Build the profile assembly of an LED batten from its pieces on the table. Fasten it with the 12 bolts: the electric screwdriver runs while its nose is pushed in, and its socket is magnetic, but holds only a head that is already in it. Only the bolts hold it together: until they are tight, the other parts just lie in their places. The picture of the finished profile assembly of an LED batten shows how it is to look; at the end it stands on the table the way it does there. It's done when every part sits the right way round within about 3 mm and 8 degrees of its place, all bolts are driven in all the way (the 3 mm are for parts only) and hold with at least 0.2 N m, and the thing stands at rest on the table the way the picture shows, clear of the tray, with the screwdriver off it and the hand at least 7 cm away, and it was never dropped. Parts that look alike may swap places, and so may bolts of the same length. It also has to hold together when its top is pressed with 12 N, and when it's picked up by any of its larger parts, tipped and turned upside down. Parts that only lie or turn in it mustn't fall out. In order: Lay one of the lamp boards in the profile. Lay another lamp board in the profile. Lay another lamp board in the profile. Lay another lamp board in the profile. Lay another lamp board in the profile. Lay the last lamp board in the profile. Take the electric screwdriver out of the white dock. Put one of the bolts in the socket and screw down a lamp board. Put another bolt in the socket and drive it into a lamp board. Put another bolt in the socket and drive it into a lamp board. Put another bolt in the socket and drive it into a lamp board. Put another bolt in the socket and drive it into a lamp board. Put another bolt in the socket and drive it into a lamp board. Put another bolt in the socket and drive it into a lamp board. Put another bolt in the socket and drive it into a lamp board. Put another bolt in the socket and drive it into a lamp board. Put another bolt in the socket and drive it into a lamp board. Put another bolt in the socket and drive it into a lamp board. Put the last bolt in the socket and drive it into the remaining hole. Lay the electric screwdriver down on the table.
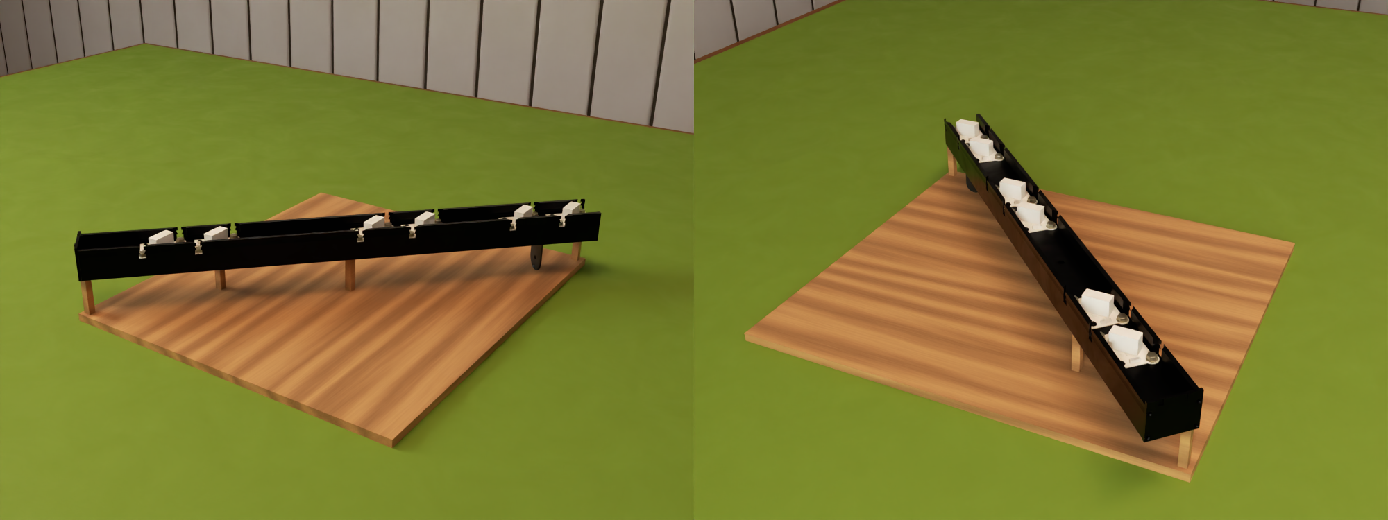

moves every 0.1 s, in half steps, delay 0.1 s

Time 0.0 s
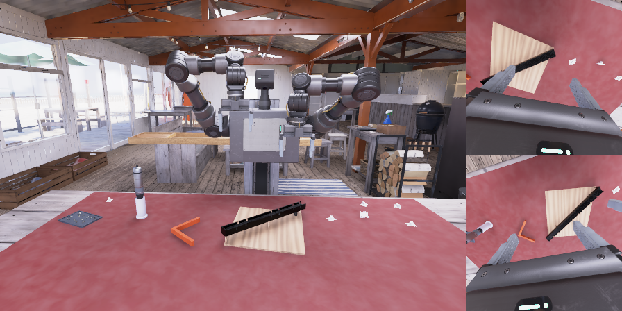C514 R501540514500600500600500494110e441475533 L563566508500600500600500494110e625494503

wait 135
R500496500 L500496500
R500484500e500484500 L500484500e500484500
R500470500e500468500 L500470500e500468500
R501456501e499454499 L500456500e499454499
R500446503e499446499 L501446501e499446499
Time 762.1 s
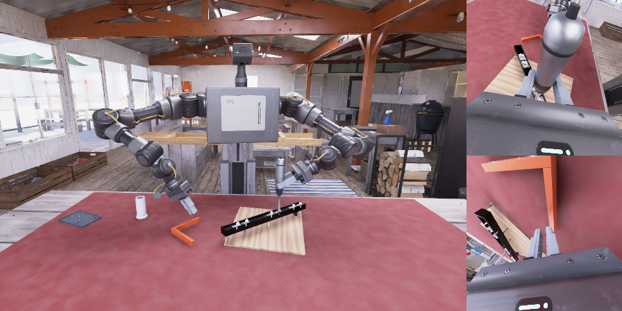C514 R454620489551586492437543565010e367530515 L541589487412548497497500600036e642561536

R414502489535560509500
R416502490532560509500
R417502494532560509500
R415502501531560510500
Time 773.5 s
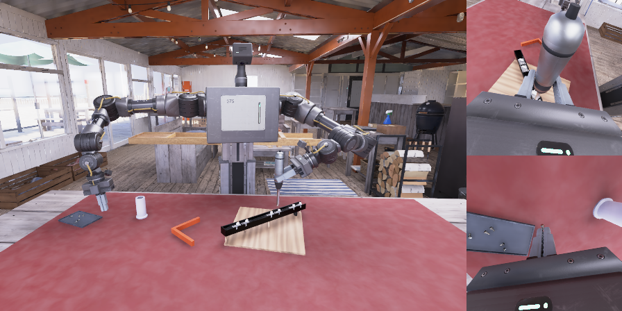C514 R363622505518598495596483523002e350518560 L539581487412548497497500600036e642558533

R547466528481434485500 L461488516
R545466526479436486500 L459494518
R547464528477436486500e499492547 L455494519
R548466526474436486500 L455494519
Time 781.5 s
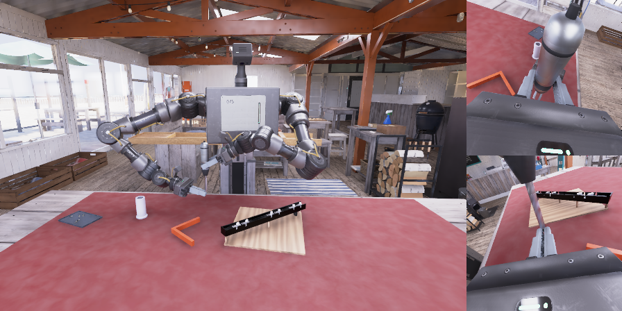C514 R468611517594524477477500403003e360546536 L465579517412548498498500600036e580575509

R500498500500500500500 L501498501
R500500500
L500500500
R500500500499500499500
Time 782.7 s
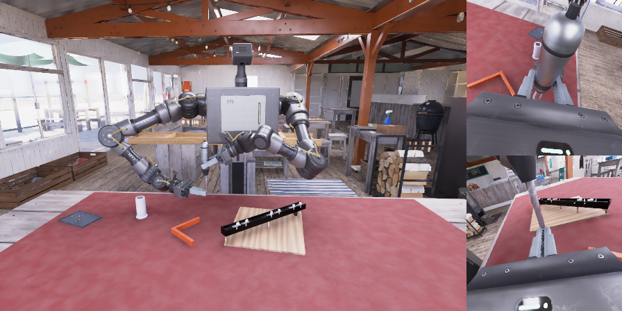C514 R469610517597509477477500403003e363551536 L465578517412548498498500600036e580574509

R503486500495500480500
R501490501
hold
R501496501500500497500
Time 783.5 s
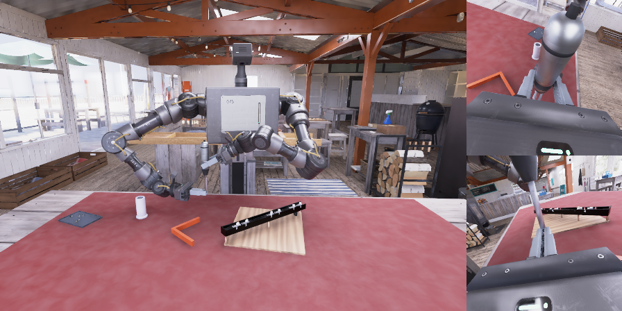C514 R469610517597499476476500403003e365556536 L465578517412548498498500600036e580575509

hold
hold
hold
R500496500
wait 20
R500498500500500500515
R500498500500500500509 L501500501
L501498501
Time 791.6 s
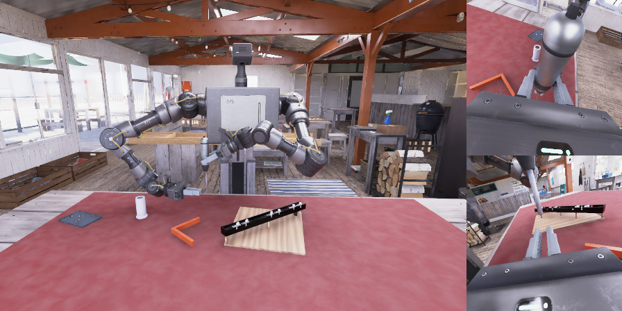C514 R462610519597500476476500403011e362552539 L465574517412548498498500600036e579570506

R480500502500500503500 L527498489
R508498488502500509500 L549500480
R551498473502500514500 L565500476
R588496458503500516500e525512450 L578500470
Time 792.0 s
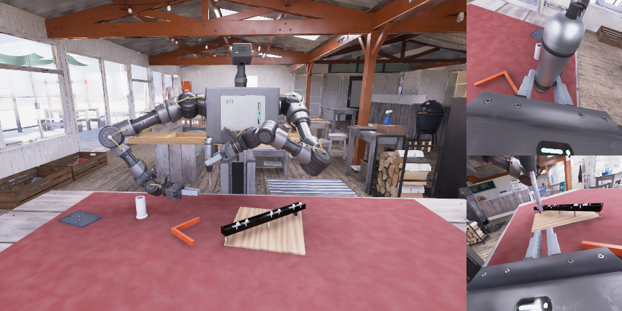C514 R463609516597505476476500403011e361550538 L473574514412548498498500600036e588570506

R597498452503500519500 L585500469
R597496452505500520500 L585500466
R596496454503500519500 L584502467
R593496456505500517500 L582502469
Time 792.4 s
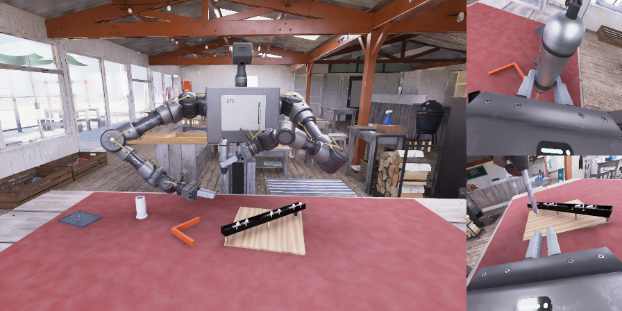C514 R483609507596517477476500403011e369555526 L490574507412548498498500600036e606568511

R591496455505500517500 L585504466
R594496455505500520500e565514422 L587504465
R594496455505500520500 L587502465
R594496455503500519500 L587502467
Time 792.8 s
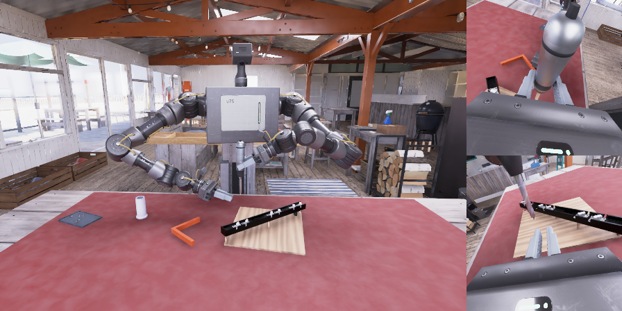C514 R502608497593530478477500403011e382558511 L507575500412548498498500600036e623565518

R593496454503500519500e588498418 L585502469
R593496454503500519500 L582502469
R593496454505500517500 L582502469
R590502456505500517500 L578502470
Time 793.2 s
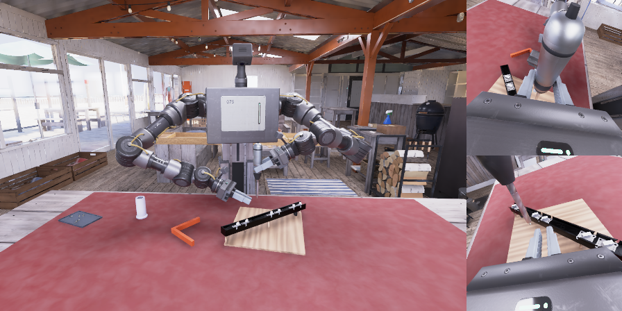C514 R521608488589541479477500403011e400557496 L524576494412548498498500600036e635560526

R584508462503500516500e599478440 L568502474
R568518474 L548506481
R549524483 L532514487
R530526492501500501500 L514518495
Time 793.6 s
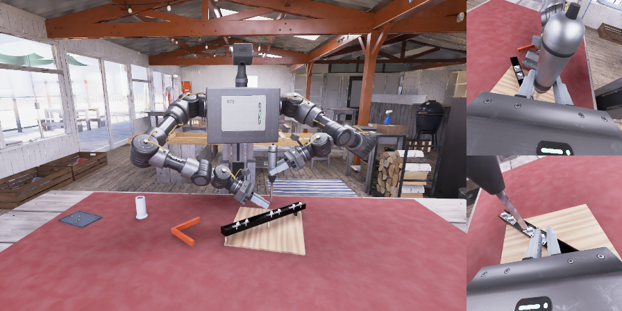C514 R535611482585548480477500403011e416556487 L535578489412548498498500600036e641558531

R519518497 L504516499
R510510499 L501510501
hold
hold
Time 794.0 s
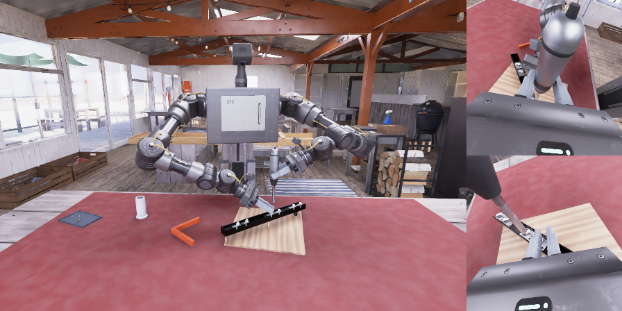C514 R538614481585548480477500403011e419558487 L536580489412548498498500600036e641559532

hold
hold
hold
L500498500
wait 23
R500502500
R499506501
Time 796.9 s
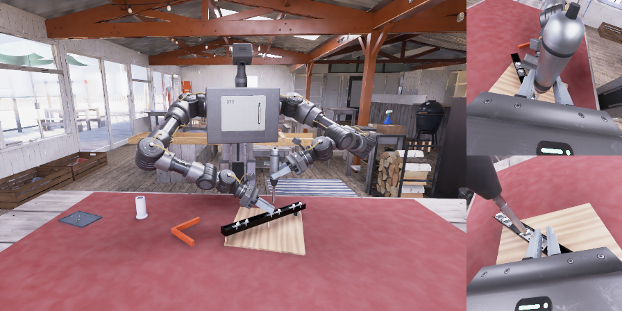C514 R538614481585548480477500403011e419558487 L536580489412548498498500600036e641559532

R497508503
R497510503
R499510501
R500510500
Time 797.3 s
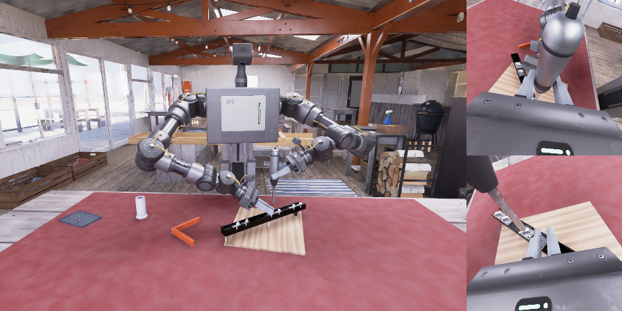C514 R537616481585548480477500403011e419559488 L536580489412548498498500600036e641559532

R500512500
hold
hold
R497512500
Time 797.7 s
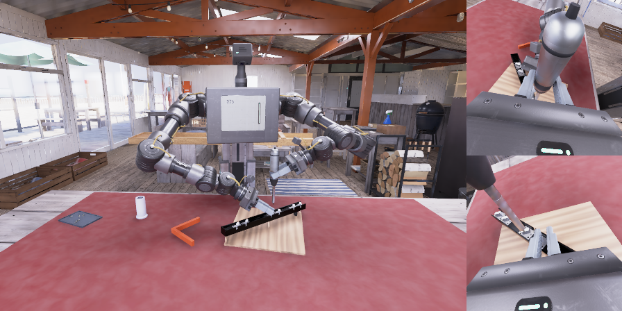C514 R538616481586547480477501403011e419560488 L536580489412548498498500600036e641559532

hold
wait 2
Re490530522
hold
hold
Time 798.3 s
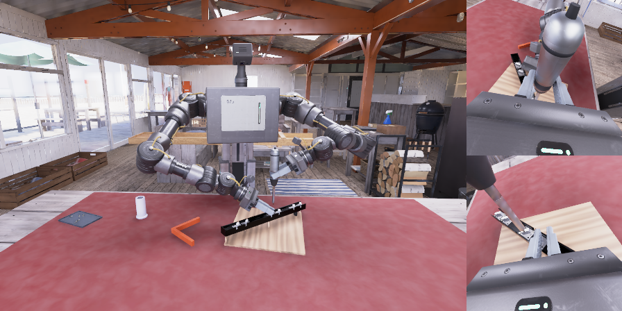C514 R538616481586547480477501403011e417564491 L536580489412548498498500600036e641558532

hold
hold
hold
hold
R497510500
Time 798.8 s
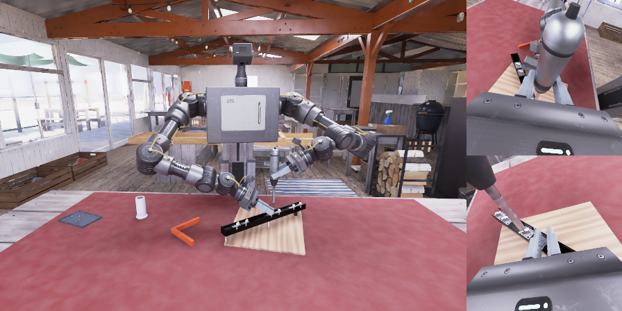C514 R537616481586547480477501403011e417564491 L536580489412548498498500600036e641558532

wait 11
L500500500
L499506501499500499500
L496512504494500497500
L494522505493500495500
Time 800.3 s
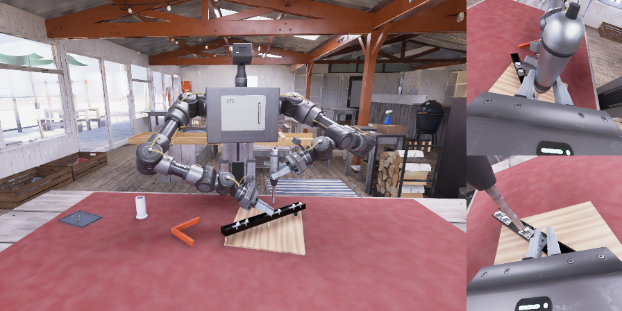C514 R537616481586547480477501403011e417563491 L535581490413549498498501600036e641559532

L492528510490500495500
L494532511490500495500
L495530510492500494500
L497522506
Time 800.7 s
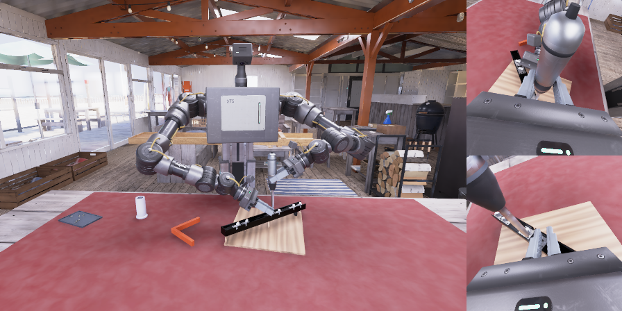C514 R537616481586547480477501403011e417563491 L534587491414551494498507600036e641562534

hold
L500500500499500501500
hold
L501498499
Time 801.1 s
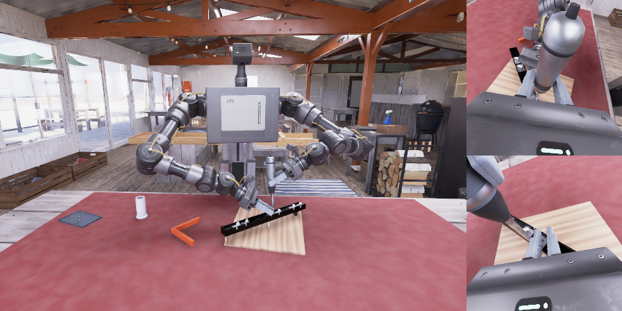C514 R537616481586547480477501403011e417563491 L534589492415552493498509600036e641562534

hold
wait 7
L500502500
L499504499
L497504500
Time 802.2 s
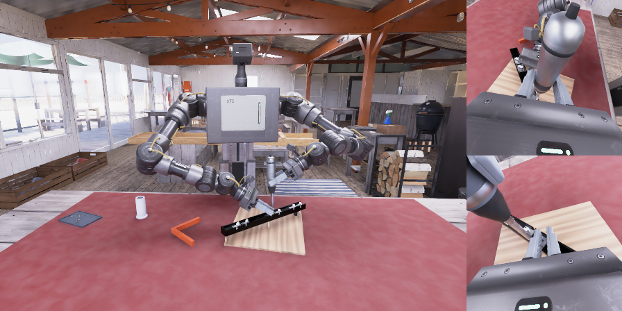C514 R537616481586547480477501403011e417563491 L534589492415552493498509600036e640563534

L499502501
L498500504
L497500506
hold
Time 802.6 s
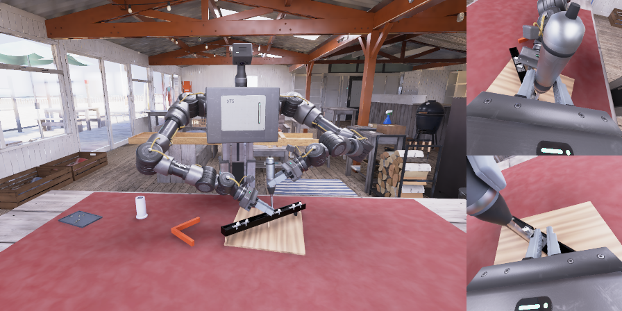C514 R537616481586547480477501403011e417563491 L533590492415552493498510600036e640563535

L498500504
hold
L499502501
L500502500
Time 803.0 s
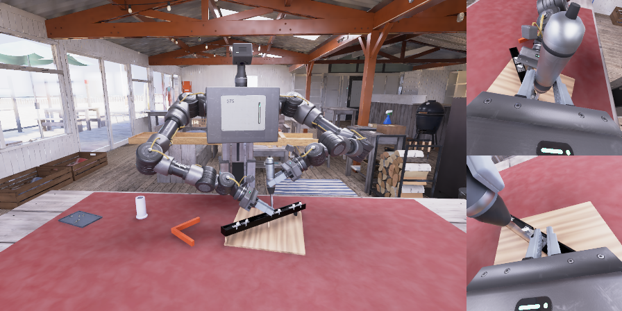C514 R537616481586547480477501403011e417563491 L533590492415553493498511599036e640563535

L501500499
L505500493506500503500
L508498488510500505500
L508500488
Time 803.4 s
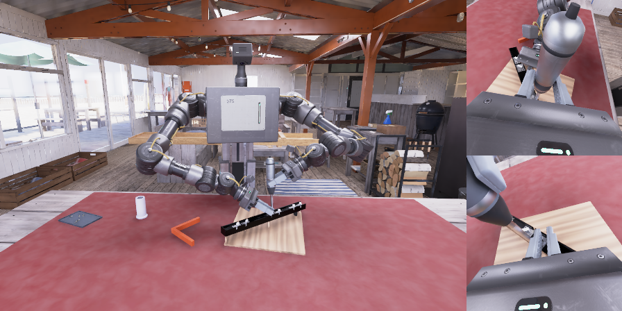C514 R537616481586547480477500403011e417563491 L534590492414551494498508600036e640563535

R500510500 L505500493504500502500
hold
L499498501
hold
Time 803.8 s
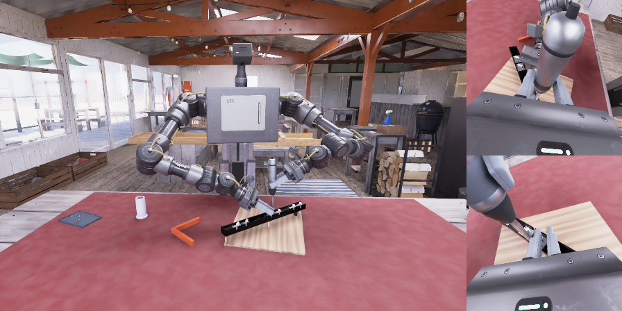C514 R537616481586547480477501403011e417563491 L534590491414551496498505600036e640563534

hold
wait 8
L499498501
hold
L498498504
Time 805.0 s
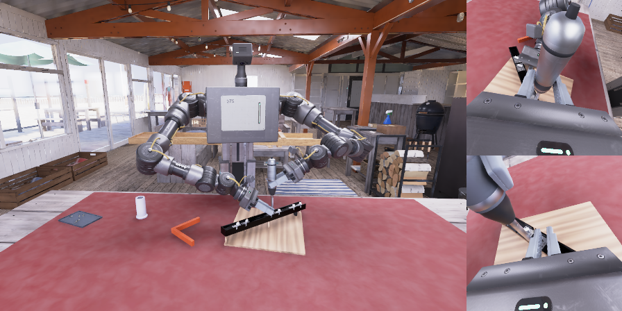C514 R538616481586547480477501403011e417563491 L534590491414551495498505600036e640563534

hold
L500498500
hold
hold
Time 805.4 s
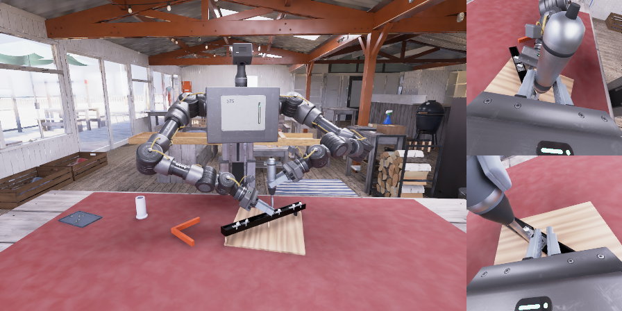C514 R538616481586547480477501403011e417563491 L534590491414551495498506600036e640563534

L500500500
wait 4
L499500501
L500502503
L498502504
L500502503
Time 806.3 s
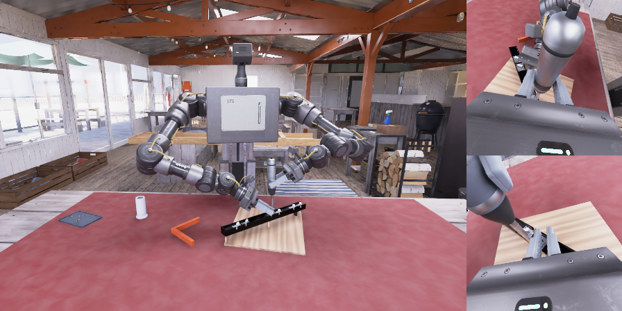C514 R538616481586547480477501403011e417563491 L534591491414551495498506600036e640563535

L499502501
L503502497506500503500
L505500493508500506500
L506500492510500508500
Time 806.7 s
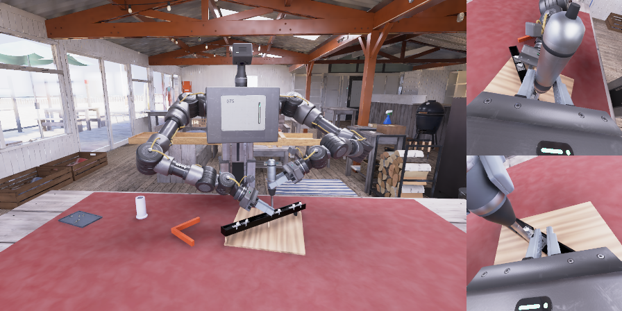C514 R538616481586547480477501403011e417563491 L534591491413550496498505600036e640564535

L505500490510500505500
hold
hold
L500500500
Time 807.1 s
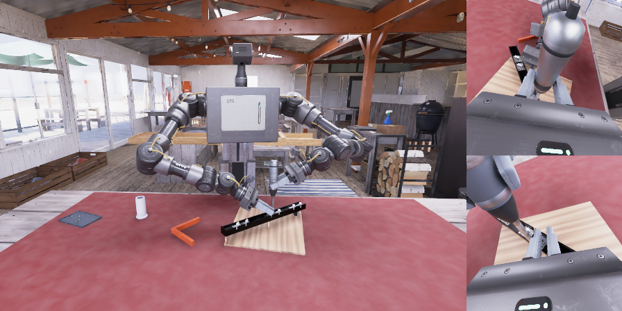C514 R538616481586547480477500403011e417564491 L535591489412548498498500600036e640564534

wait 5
L501502499
L501504499
L501506499
hold
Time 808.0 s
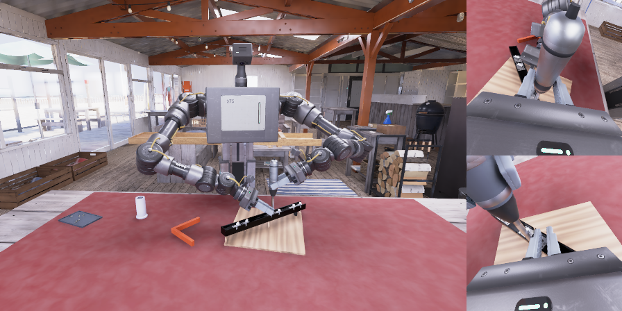C514 R538616481586547480477500403011e417564491 L535591489412547498498500600036e640564535

hold
L501504499
L501506499
R499512499
hold
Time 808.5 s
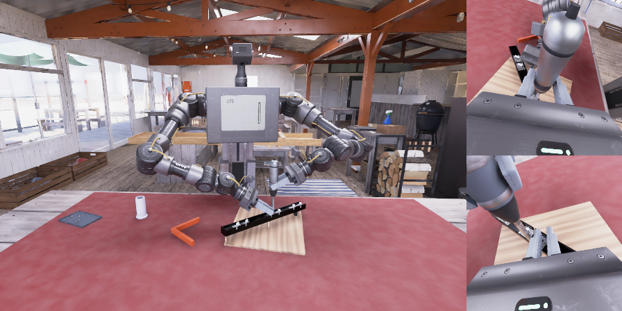C514 R537616481586547480477500403011e417564491 L535591489412547498498500600036e640564535

hold
hold
L501506499
hold
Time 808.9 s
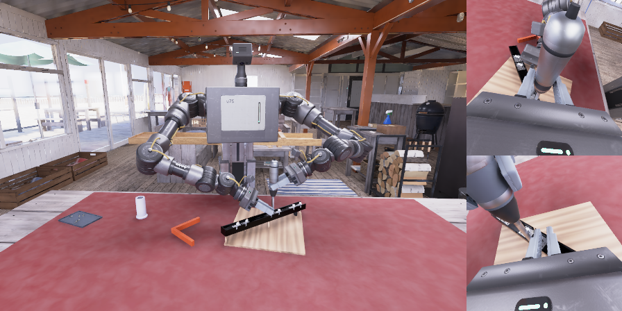C514 R538616481586547480477500403011e417564491 L535591489412547498498500600036e640564535

hold
L500506500
hold
hold
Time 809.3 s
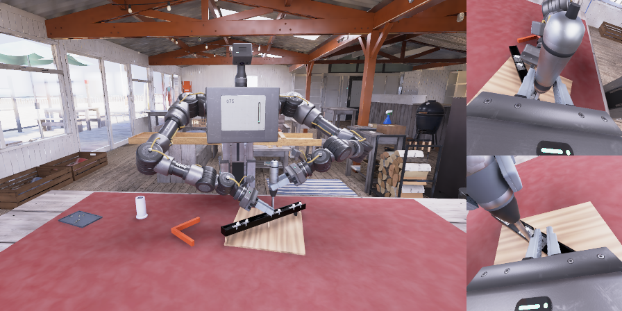C514 R538616481586547480477500403011e417564491 L535592489412547498497500600036e640564535

L501506499
hold
hold
hold
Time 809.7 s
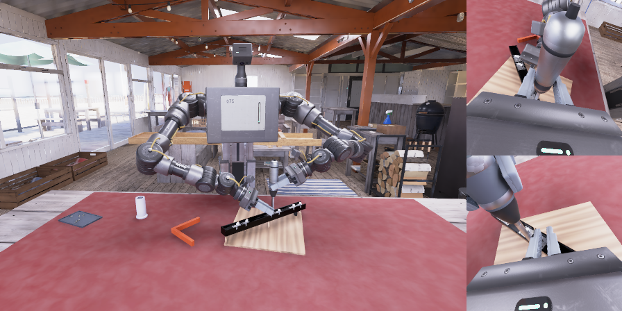C514 R538616481586547480477500403011e417564491 L535592489412547498497500600036e640564535

hold
L501508499
hold
L501506499
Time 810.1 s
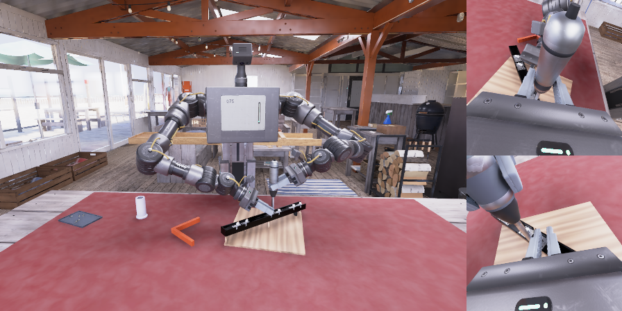C514 R538616481586547480477500403011e417564491 L535592489412547498498500600036e640564535

hold
hold
hold
hold
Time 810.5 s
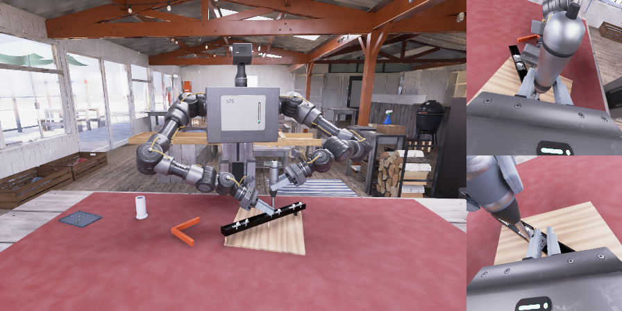C514 R538616481586547480477500403011e417564491 L535592489412547498498500600036e640564535

hold
hold
hold
L500506500
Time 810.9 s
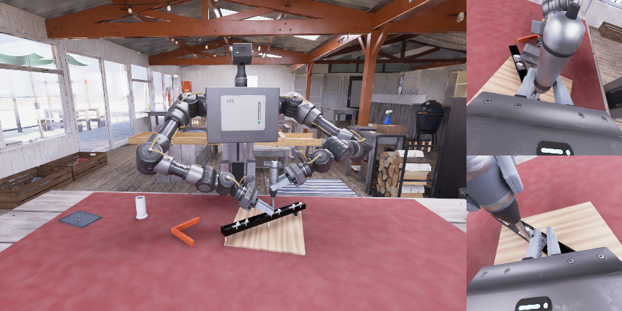C514 R538616481586547480477500403011e417564491 L535592489412547498498500600036e640564535

hold
hold
L501506499
hold
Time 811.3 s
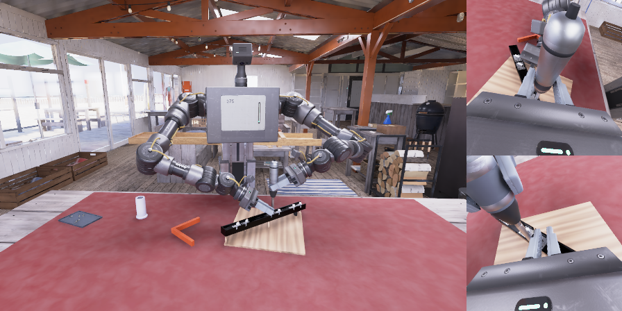C514 R538616481586547480477500403011e417564491 L535592489412547497497500600036e640564535

hold
L500508497
hold
hold
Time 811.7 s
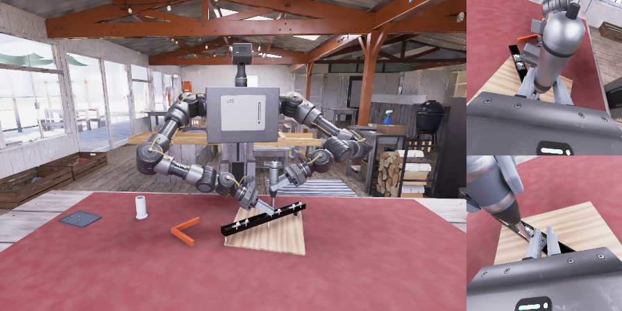C514 R537616481586547480477500403011e417564491 L535592489412547498498500600036e640564535

hold
L501504499
L501500499
L501496499
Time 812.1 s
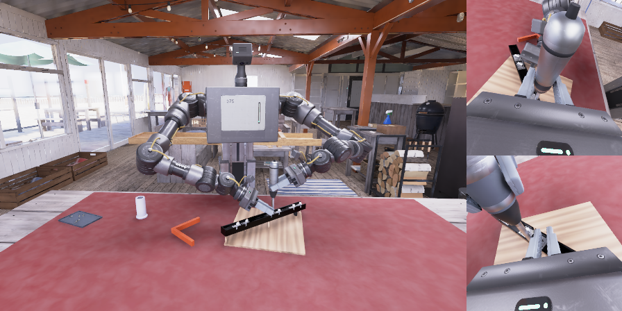C514 R537616481586547480477500403011e417564491 L535592489412547498498500600036e640564535

L501496499
hold
R499512501 L501502499
L501506499
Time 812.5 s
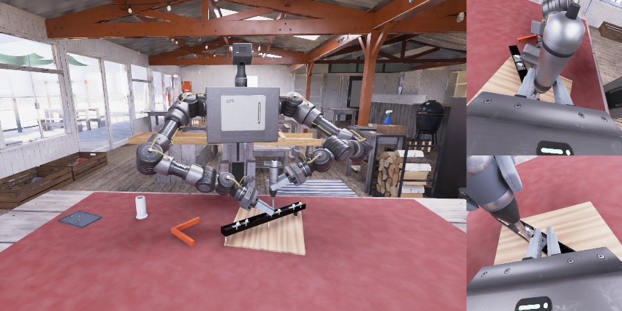C514 R537616481586547480477501403011e417564491 L535592489412547498498500600036e640564535

R499510501 L501510499
L501510499
R499512499
hold
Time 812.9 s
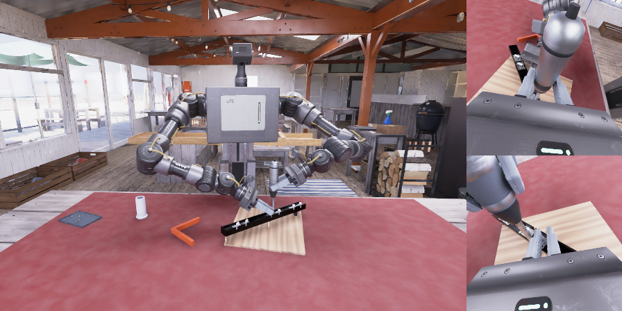C514 R537616482586547480477500403011e417564491 L535592489412547497497500600036e640564535

hold
hold
hold
L501504499
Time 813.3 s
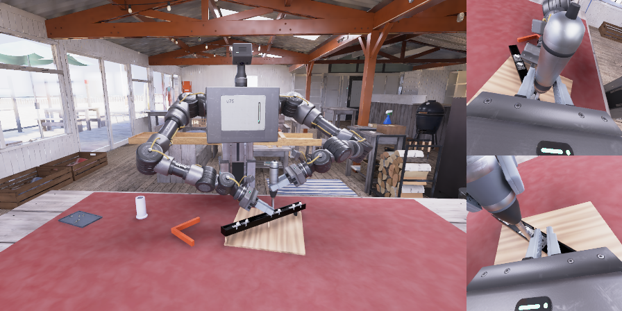C514 R537616482586547480477500403011e417564491 L535592489412547498498500600036e640564535

L501496499
L501488499
L501482499
L501478499
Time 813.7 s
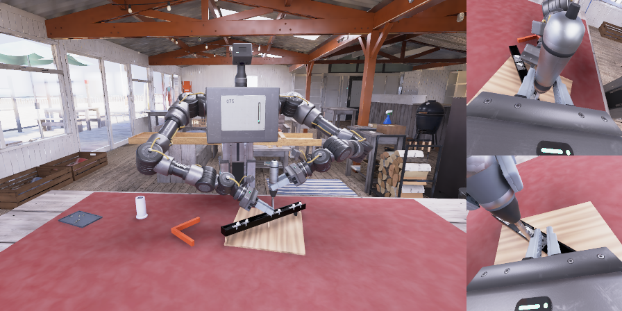C514 R537616481586547480477501403011e417564491 L535591489412547498497500600036e640564535

L500482500
hold
L499498499
hold
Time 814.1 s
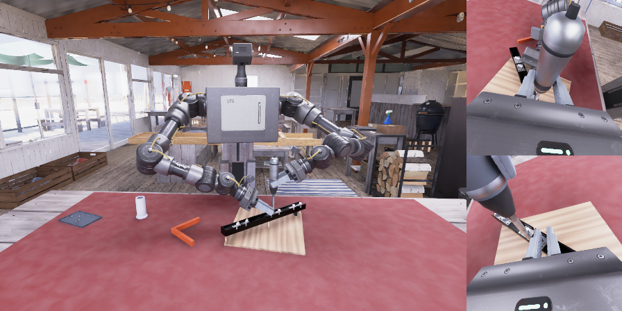C514 R537616481586547480477501403011e417564491 L535589489412548498498500600036e640562534

hold
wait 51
R496504501
R486486502
R469468504501502504500
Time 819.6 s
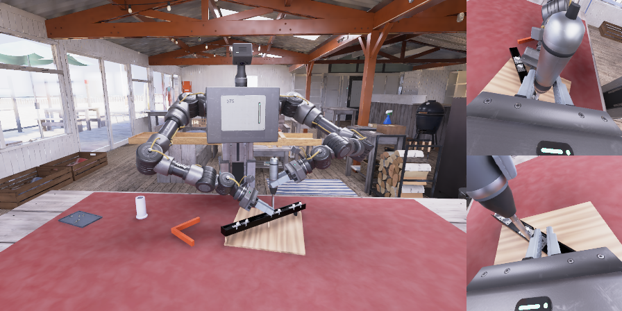C514 R537616482586547480477501403011e416563491 L535589489412548498498500600036e640563534

R443450503506504503500
R419456503511506506500
R398476498519510509500
R390498497524512511497e417444519
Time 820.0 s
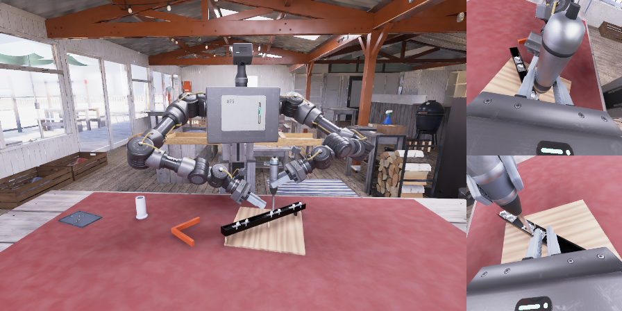C514 R524607482583551480474505404011e403554492 L535589489412548498498500600036e640563534

R384508494526514511509
R386510493525514513500
R384512494525516513500
R384512494524516511500
